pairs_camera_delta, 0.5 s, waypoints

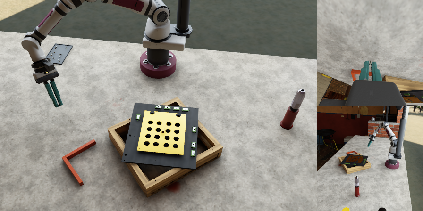R -388 -9 1210, 28 90 33, 78 -41 46, 6. Camera 966, 0 -68 -73

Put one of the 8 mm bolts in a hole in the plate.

position x=+139 y=+83 z=-103 rotation rx=-13.6 ry=+1.8 rz=-18.8 grip=-6
